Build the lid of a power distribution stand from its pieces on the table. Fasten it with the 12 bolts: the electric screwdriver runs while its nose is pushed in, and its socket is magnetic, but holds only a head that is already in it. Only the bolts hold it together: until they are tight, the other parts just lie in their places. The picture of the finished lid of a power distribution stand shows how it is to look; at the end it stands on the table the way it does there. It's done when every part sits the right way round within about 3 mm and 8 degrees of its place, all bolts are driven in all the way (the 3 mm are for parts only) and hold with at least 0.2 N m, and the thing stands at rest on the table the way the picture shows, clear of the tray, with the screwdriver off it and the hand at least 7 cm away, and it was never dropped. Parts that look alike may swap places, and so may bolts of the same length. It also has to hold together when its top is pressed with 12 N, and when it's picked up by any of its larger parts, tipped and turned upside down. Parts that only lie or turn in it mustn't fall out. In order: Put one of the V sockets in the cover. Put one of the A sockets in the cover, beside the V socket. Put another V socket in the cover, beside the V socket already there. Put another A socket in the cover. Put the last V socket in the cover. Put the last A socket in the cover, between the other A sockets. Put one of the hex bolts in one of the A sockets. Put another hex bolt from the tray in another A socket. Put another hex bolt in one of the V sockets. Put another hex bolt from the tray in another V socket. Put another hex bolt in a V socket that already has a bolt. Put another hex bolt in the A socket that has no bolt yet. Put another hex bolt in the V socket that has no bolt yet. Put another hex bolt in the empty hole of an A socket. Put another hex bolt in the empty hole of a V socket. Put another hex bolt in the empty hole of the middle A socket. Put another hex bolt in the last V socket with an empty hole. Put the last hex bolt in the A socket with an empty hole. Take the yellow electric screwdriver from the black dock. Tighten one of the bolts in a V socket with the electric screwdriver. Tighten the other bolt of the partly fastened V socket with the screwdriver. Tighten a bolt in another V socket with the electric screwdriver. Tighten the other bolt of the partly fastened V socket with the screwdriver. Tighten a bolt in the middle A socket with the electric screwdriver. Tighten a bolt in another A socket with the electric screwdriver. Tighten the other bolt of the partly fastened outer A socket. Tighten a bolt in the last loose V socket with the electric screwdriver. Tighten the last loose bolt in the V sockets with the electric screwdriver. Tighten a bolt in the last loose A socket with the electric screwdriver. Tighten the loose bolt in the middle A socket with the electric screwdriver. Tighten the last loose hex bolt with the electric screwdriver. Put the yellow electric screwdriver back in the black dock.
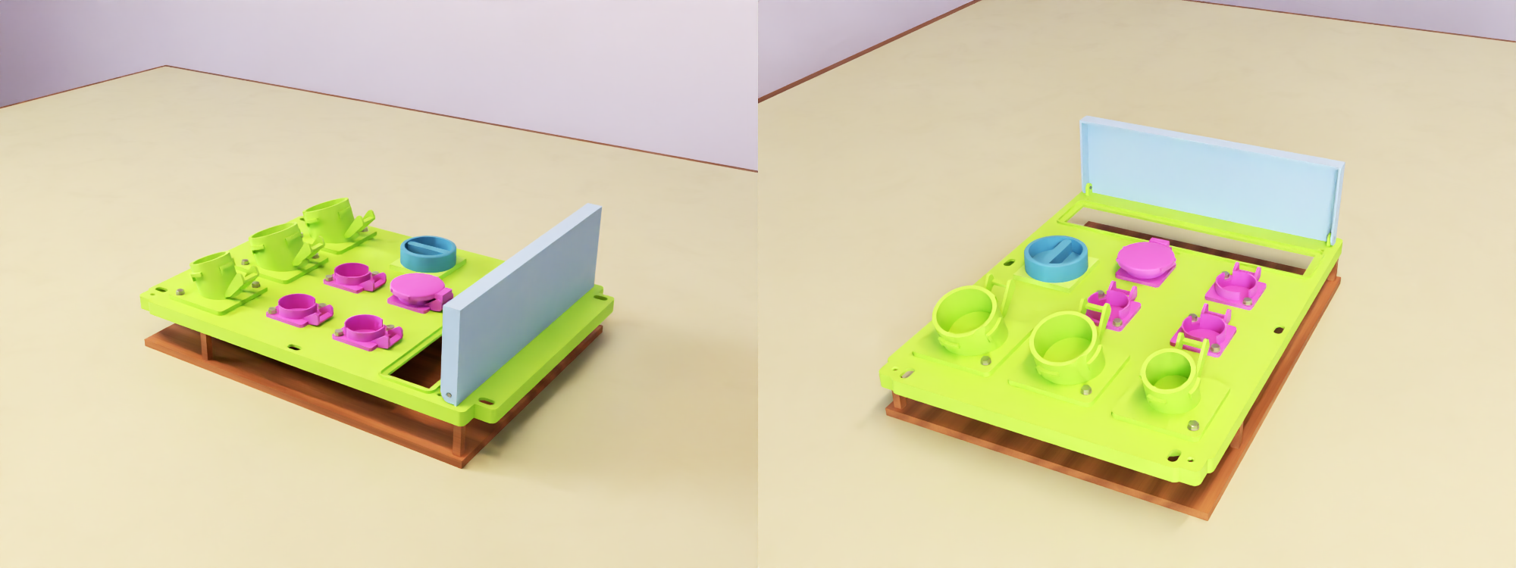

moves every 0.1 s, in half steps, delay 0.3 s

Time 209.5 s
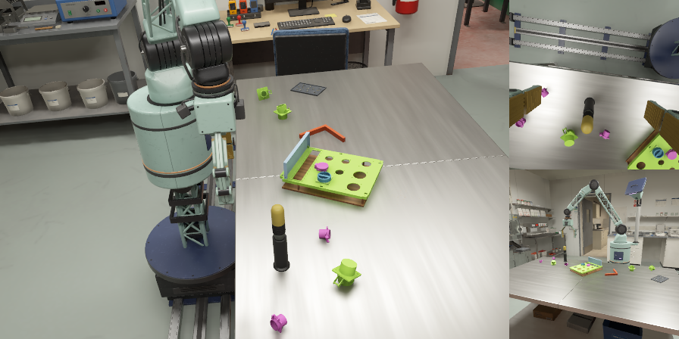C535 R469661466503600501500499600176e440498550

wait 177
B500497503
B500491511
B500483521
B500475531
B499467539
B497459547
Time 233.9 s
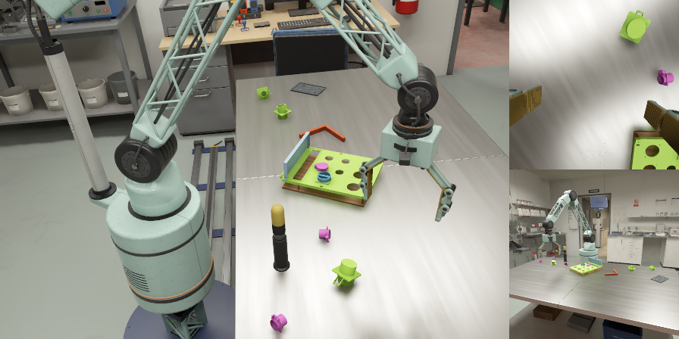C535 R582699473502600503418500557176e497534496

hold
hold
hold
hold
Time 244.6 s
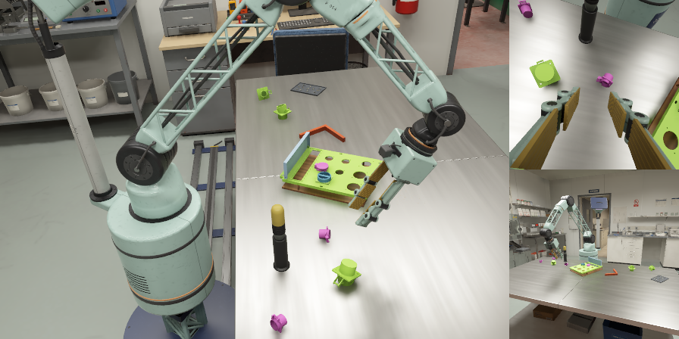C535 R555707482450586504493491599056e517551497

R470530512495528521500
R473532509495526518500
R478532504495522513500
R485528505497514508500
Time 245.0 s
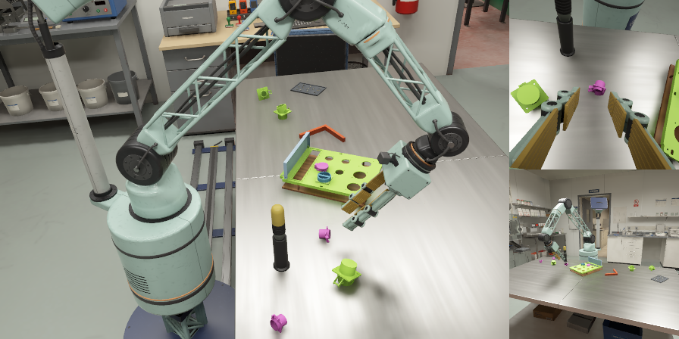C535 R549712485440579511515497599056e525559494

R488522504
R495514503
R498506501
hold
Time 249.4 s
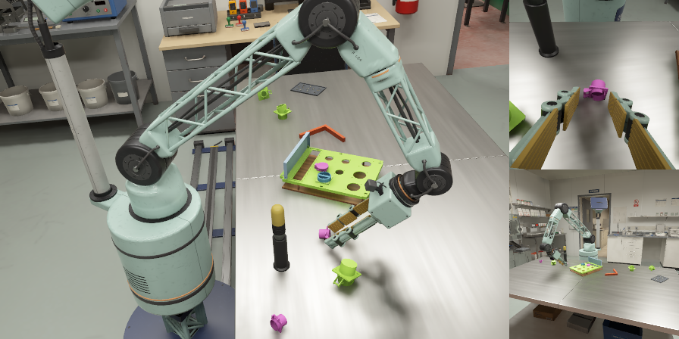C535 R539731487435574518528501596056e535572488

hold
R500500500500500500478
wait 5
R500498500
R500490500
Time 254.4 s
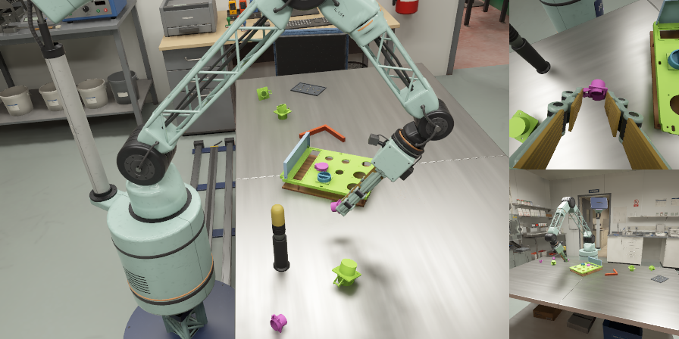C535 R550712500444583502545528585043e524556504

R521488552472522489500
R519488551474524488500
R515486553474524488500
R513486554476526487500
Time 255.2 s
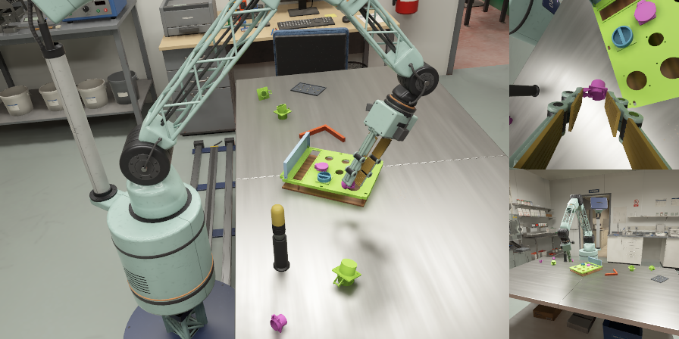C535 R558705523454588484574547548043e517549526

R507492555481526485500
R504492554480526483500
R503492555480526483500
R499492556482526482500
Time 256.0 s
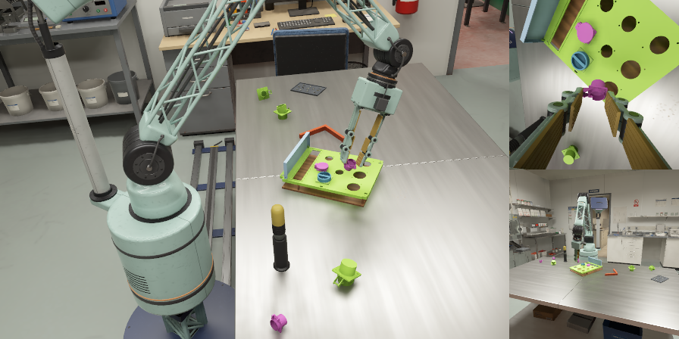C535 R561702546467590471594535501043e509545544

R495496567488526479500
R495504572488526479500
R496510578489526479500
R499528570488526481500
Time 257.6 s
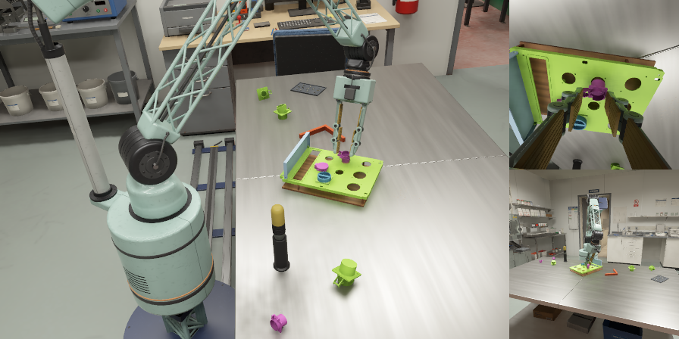C535 R560715578480590461588499453043e506551570

hold
R500500500498500501500
hold
hold
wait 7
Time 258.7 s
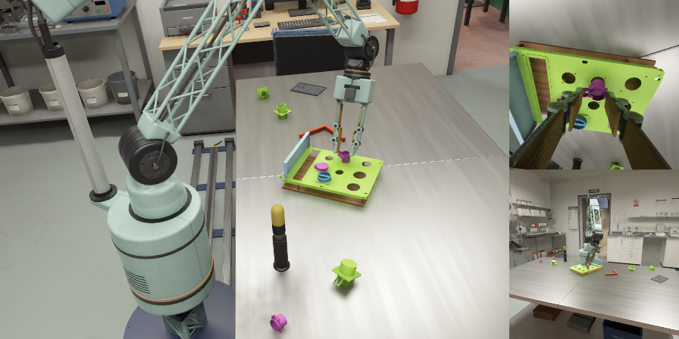C535 R560715578480589460588499453043e507551570

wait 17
R500502500
R501506502
R501508502
R501506502
R500504500
R499502498
hold
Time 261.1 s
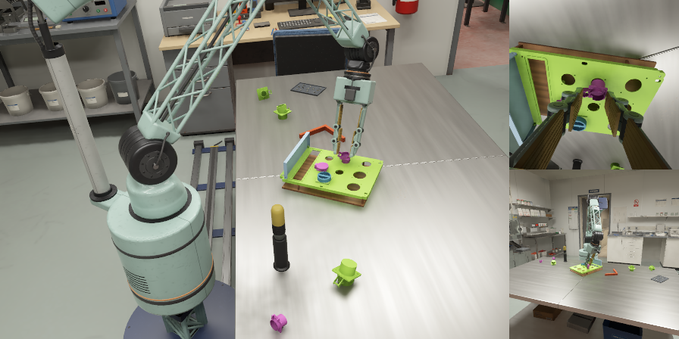C535 R560716578479589460588499453043e507552571

R498502496
hold
hold
R500502500496500502500
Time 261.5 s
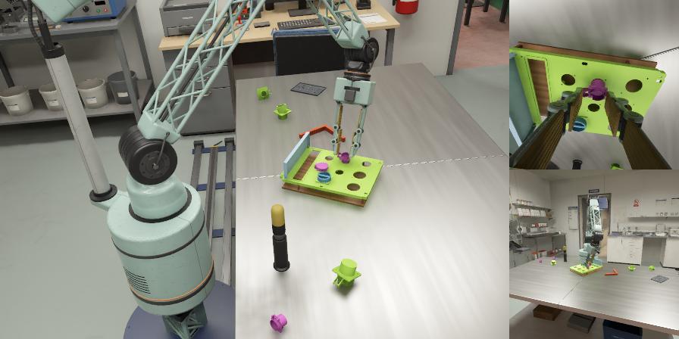C535 R560717578479589460588499453043e507552571

R501502502493500504500
R502502504489500505500
R503502505487500506500
R503502505487500506500
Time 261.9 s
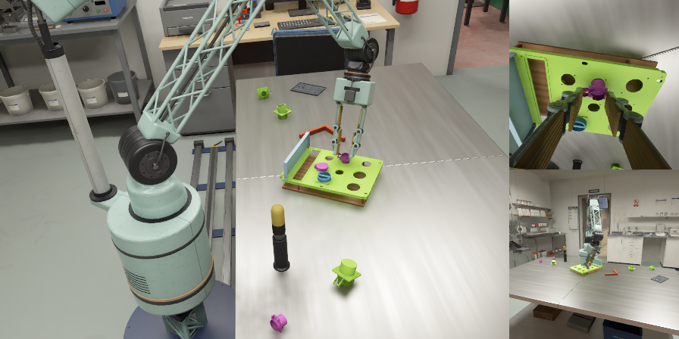C535 R560717578479589460588500453043e507552571

R502502504486500507500
R503504505487498506500
R503508505487498506500
R503508505488500504500
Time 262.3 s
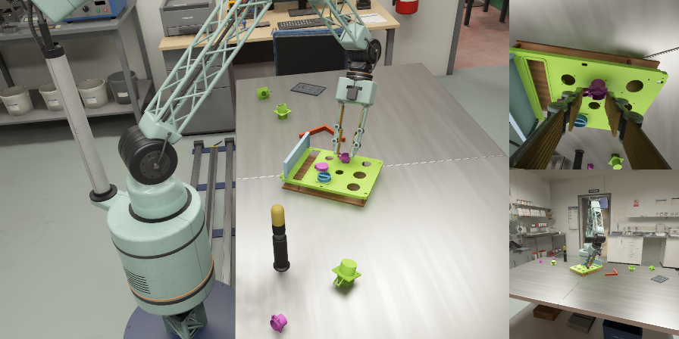C535 R561717579475584452588500453043e511557575

R502510504490500503500
R501508502495500503500
R500508500
R500506500500500500500
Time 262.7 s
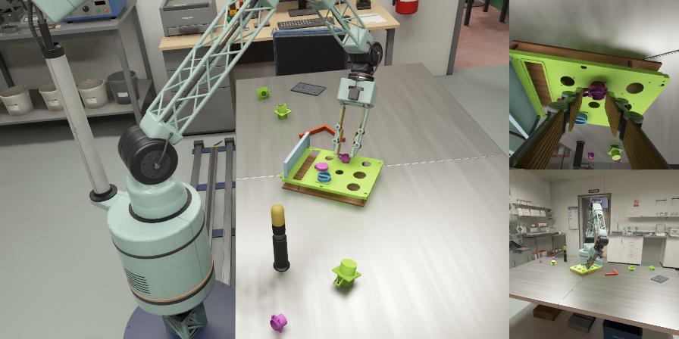C535 R561719580472579445588499453043e514564581

R500506500
R500506500
R500506500
R500504500
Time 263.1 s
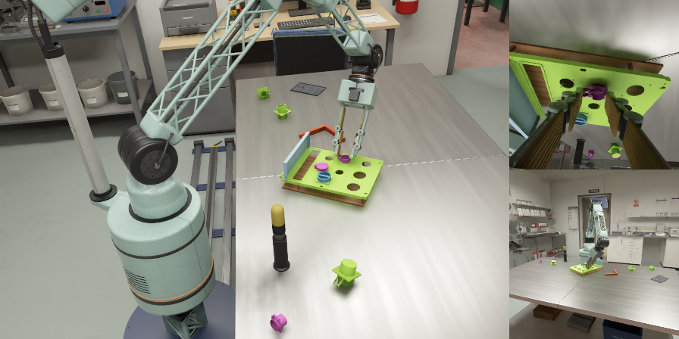C535 R561720580471578444588499453043e516566582

R500506500
R500506500
R500504500
R500502500
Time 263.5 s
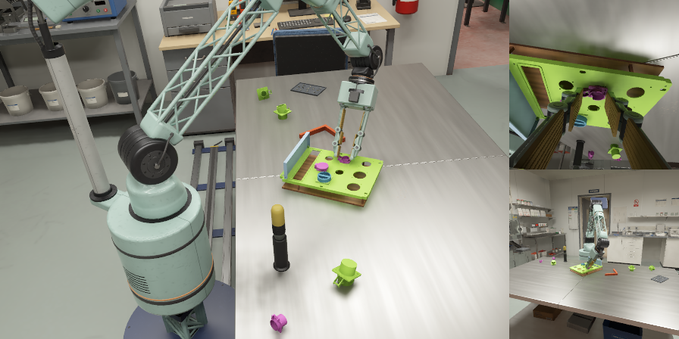C535 R561721580471578444588499453043e516567583

hold
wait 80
R500500500500500500515
R500500500500500500506
hold
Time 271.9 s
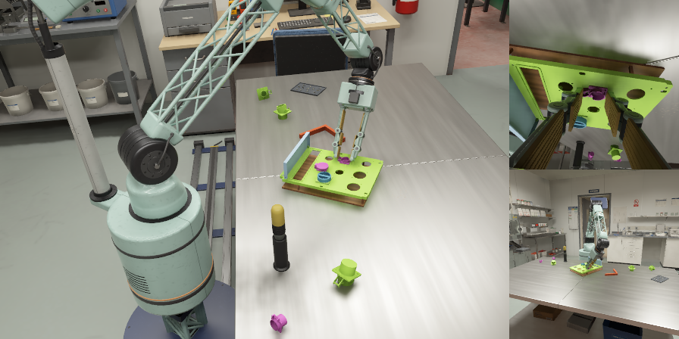C535 R561722580471578444588499453043e517567583

hold
hold
hold
R500496500
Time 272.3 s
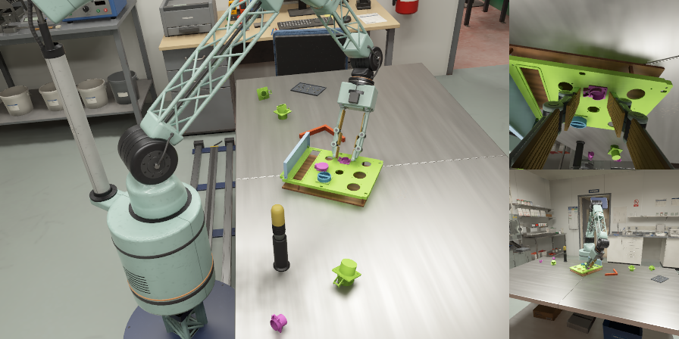C535 R561722580471578444588499453048e517567583

R503488501
R504478504
R505468511
R500458527503498501521
R493448548509494500500
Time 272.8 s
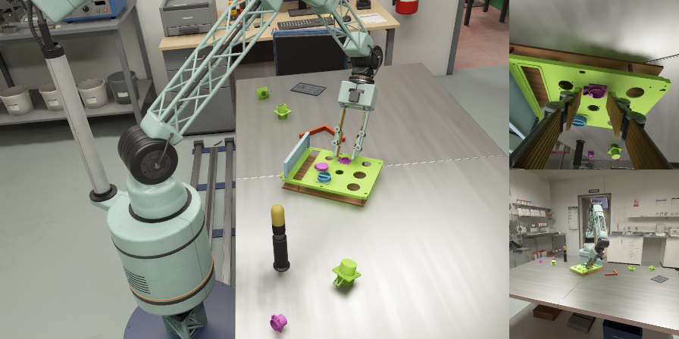C535 R562721580471578444588499453049e516567583

R482446572515492499500
R471454590520490499500
R462466599522488500500
R457474602525486501500
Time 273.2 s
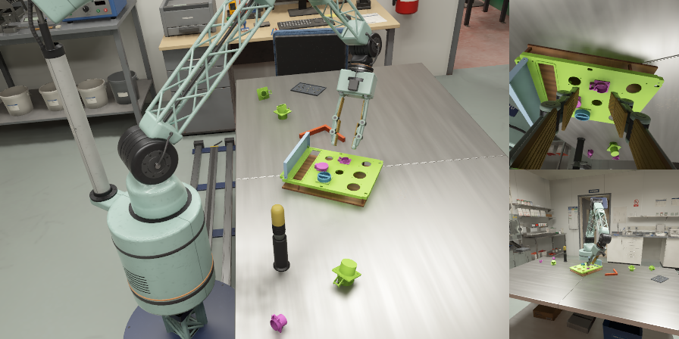C535 R561711588473580447590501456066e512562583

R456480600528486502500
R456484600530488501500
R454486601531486500500
R450488601534486501500
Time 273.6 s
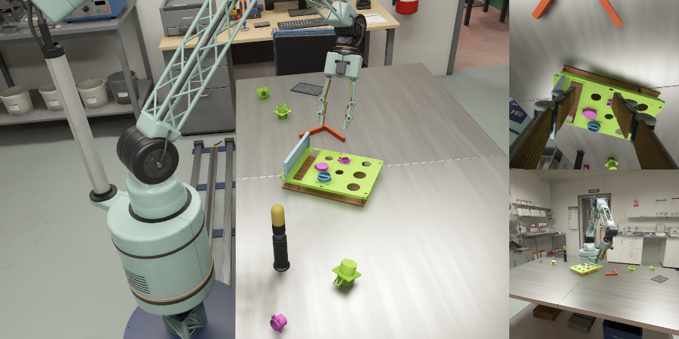C535 R553704608479588457594506466070e500554585

R450490601535484503500
R451488600537484502500
R450488603537484502500
R449490604536484500500
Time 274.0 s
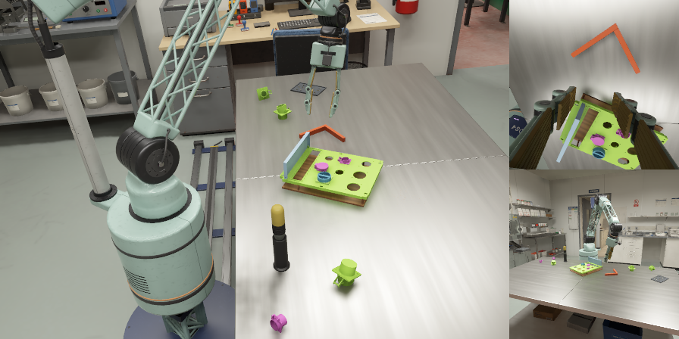C535 R543701629483595473597511478070e490547587

R450494605537484502500
R449494604538484501500
R452494602538484501500
R450494601538484501500
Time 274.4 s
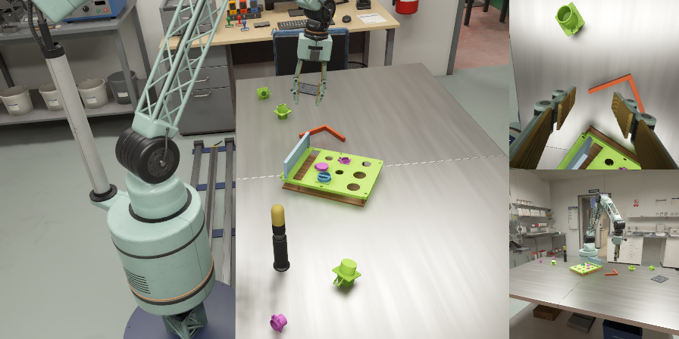C535 R533698650485599492599514494070e481542588

R450496603537484502500
R450498603537484502500
R450502603537484502500
R450502601534484501500
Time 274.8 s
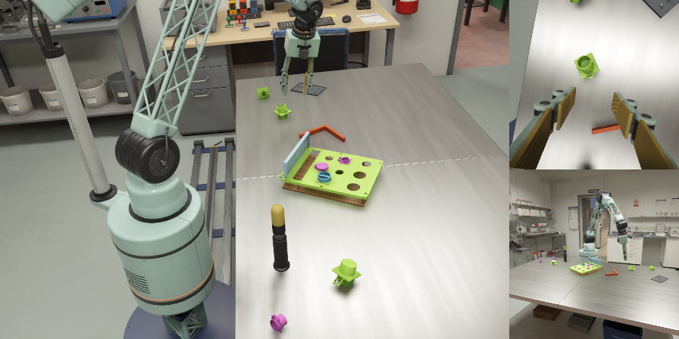C535 R522697671485598514599513509070e475540589

R450502603534486501500
R453506604532486502500
R454512601530488501500
R452516602530488501500
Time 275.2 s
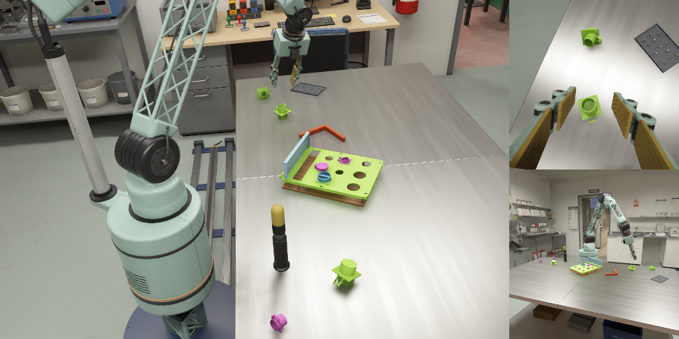C535 R512696693483593532597509524070e472541593

R454526592525490501500
R466536575523492502500
R475540553517494503500
R488536530512498501500
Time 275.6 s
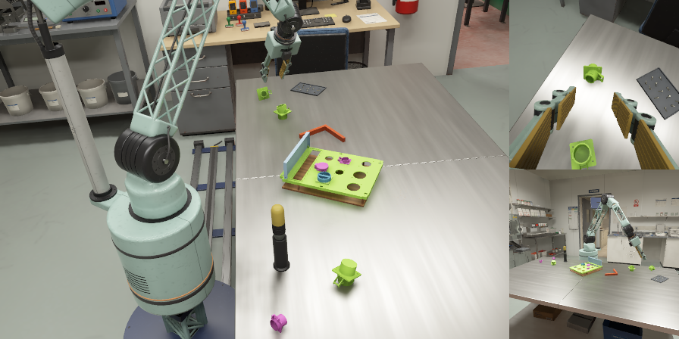C535 R502699714479586546594504534070e471546602

R494526514
hold
R500504500
hold
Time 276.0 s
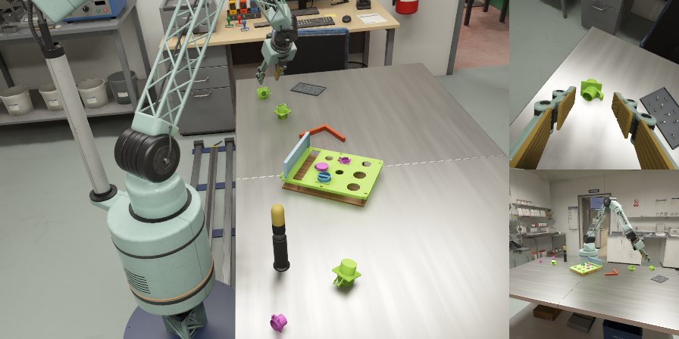C535 R497706723477582552592502538070e473552610

hold
hold
hold
hold
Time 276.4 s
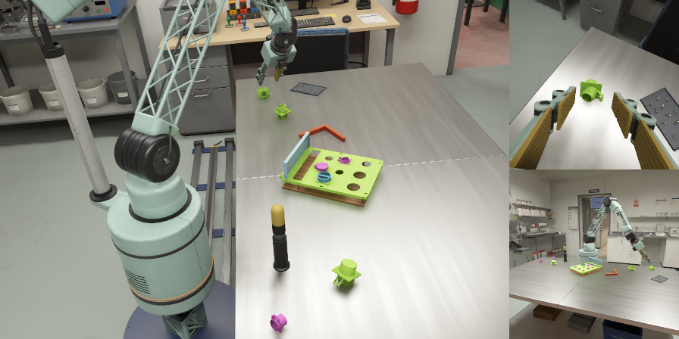C535 R497707724477581553593501538070e473553611

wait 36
R500502500
R499508503
R497516504
R495526507
R496534509
R495538512
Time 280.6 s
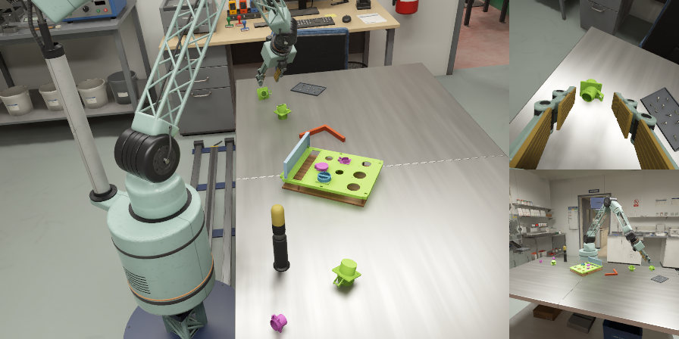C535 R497708724477581553593501538070e474554611

R495536512500498500500
R492534511
R494532510
R496526509
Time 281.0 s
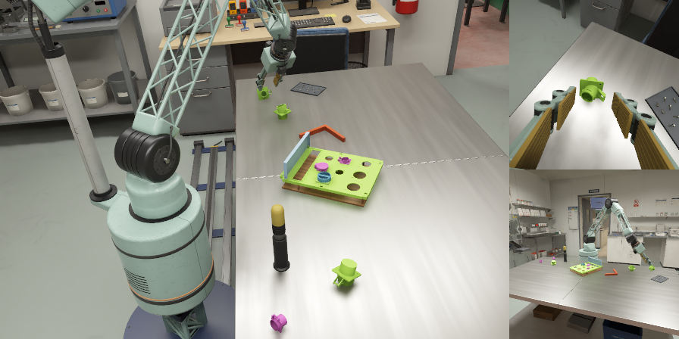C535 R496715726477581553592502538070e475558615

R497526508
R497526508
R497522508
R498516505
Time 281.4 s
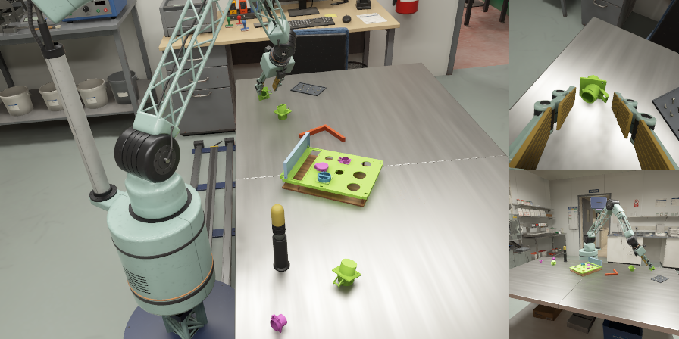C535 R494721728476582553592502539070e476562619

R497514504
R497512504
R497508504
R498504501
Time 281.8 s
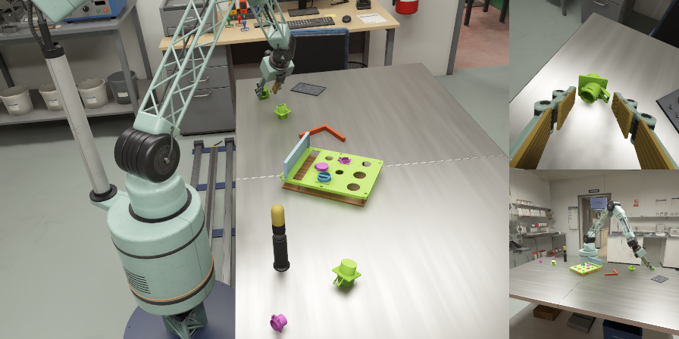C535 R494726729476582553592502539070e477565622

hold
hold
hold
hold
hold
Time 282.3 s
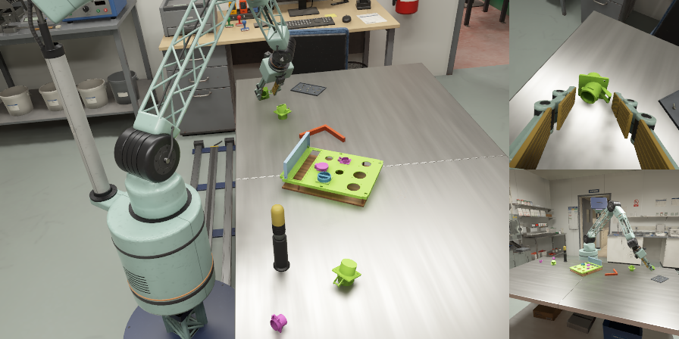C535 R493727730477582553592501539070e477566623

hold
hold
hold
hold
hold
R500500500500500500478
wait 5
R500498500
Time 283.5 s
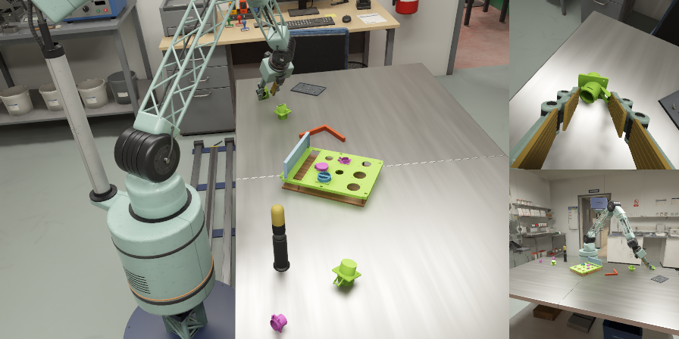C535 R494727730477582553592501539056e477566623

R500490500
R500482500
R500472500
R500470500
R500476500
R500486500
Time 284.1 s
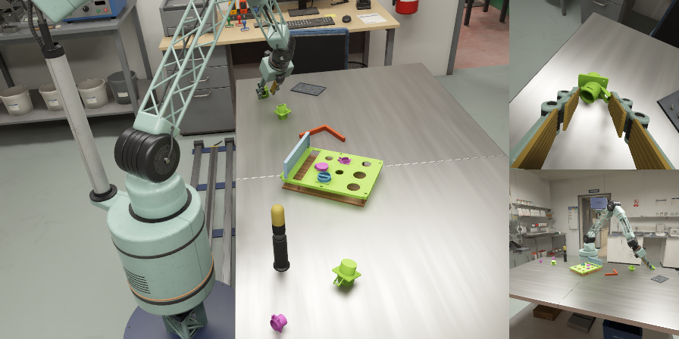C535 R494725730477581553592501539056e477565622

R500494500
hold
hold
hold
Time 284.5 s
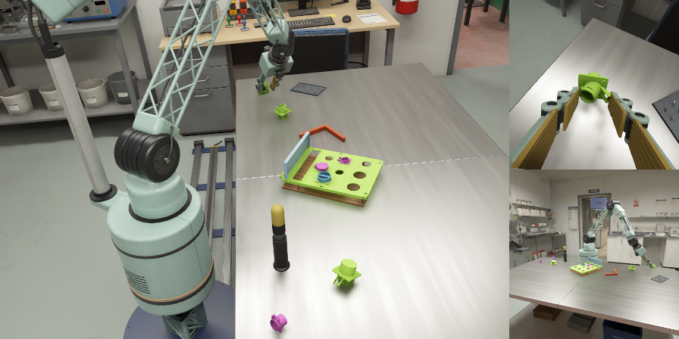C535 R493721730477582553592501539056e475562620

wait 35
R505490493499498498500
R513478480500494496500
R522466460501488493500
R532462439499482489500
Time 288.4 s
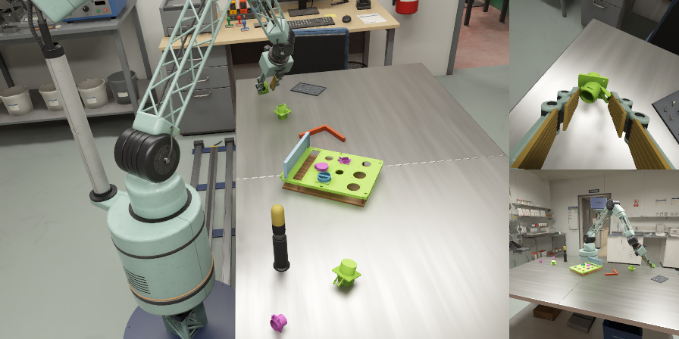C535 R494720729477582553592501539056e475562620

R541458421498476487500
R546460412497470486500
R549464411496468484500
R548468412496468482500
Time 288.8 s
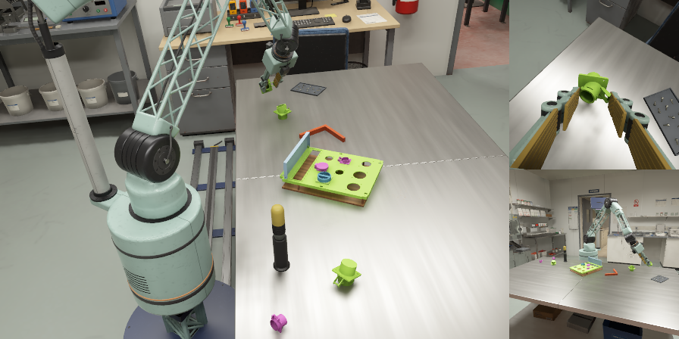C535 R499713720477583551588494547056e476557613

R546472412496468482500
R546476412496466482500
R549478413496466482500
R549480418495468480500
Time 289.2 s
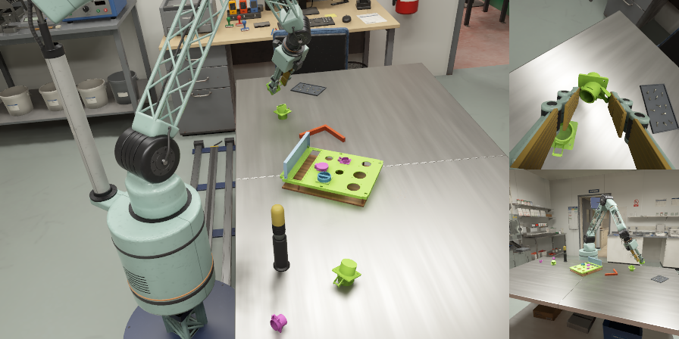C535 R509706701477586547574484565056e479549601

R547482419495468480500
R543484421495466480500
R541486421496466479500
R540486424496468479500
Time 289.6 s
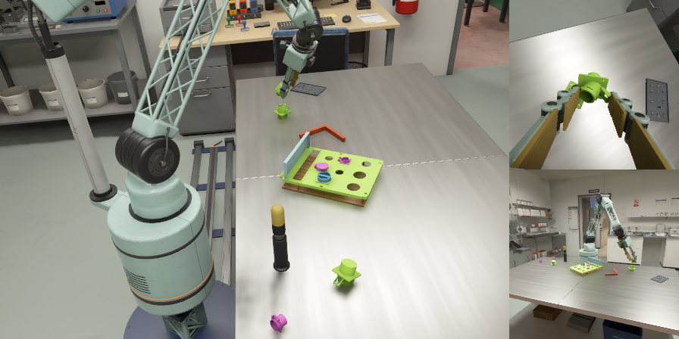C535 R518701683479589541554476580056e481544591

R540490424496468479500
R542492423495466480500
R540490424495466480500
R540488424495468480500
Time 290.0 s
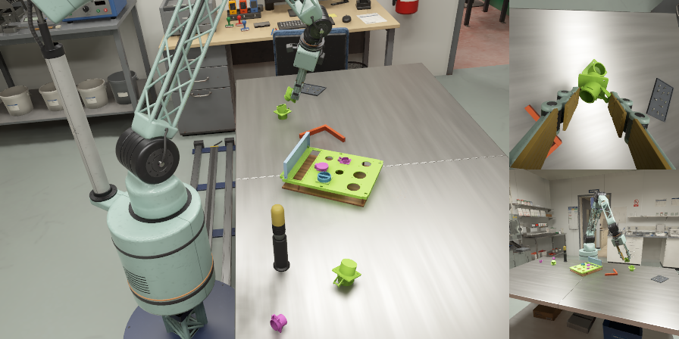C535 R527699667483592536530470590056e481540582

R540490422496468479500
R540490420496468479500
R540494422496468479500
R540494424495468480500
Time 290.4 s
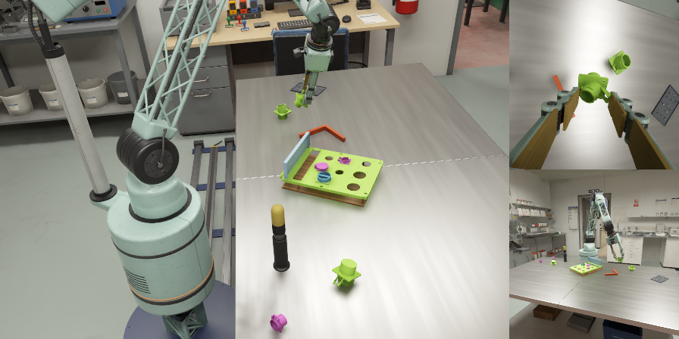C535 R536697651488594532504468595056e482536574

R542496423495468480500
R543496421496466479500
R543502421496468479500
R541502421496468479500
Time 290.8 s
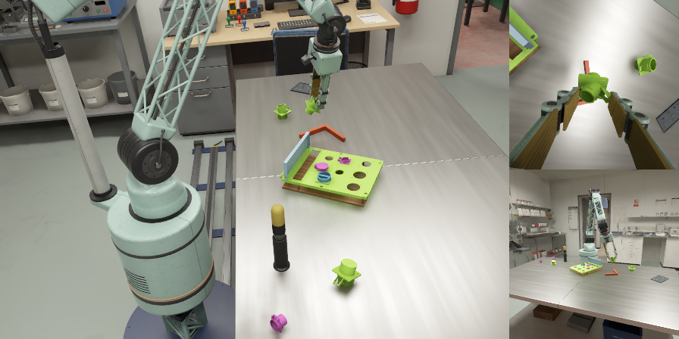C535 R545695634494595530477470592056e481533566

R543502421496468479500
R543502416496468479500
R544504413496470479500
R545506411496470479500
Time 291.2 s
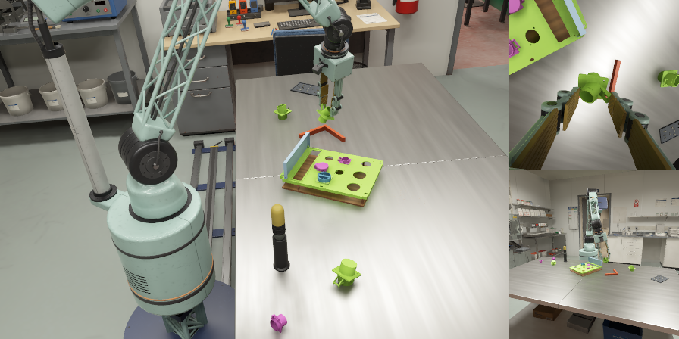C535 R554695618501596529452475584056e481530558

R546512408495468480500
R548516407495468480500
R551520405495472480500
R549522402497474481500
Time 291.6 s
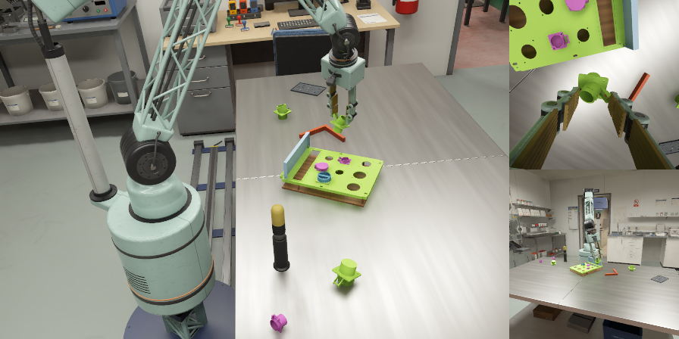C535 R563696600508595530431483570056e483529549

R547528410496476484500
R541534421497480486500
R528540448496488491500
R513538476497494495500
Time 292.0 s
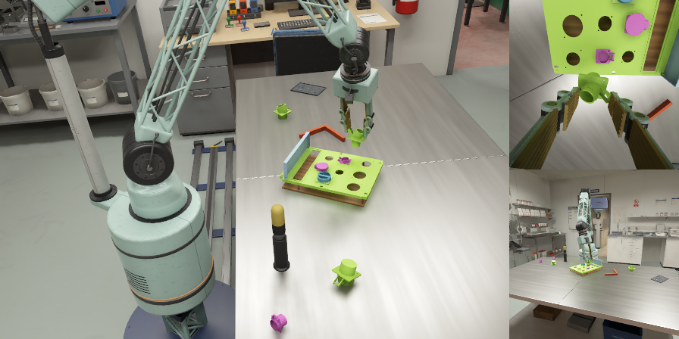C535 R574700580513594532416493554056e487530540

R502534495
R500526500
R500514500
hold
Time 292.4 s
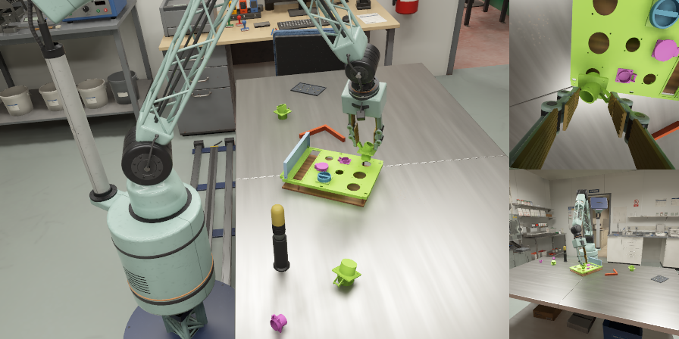C535 R579708571515593532412498547056e495533534

hold
hold
hold
hold
hold
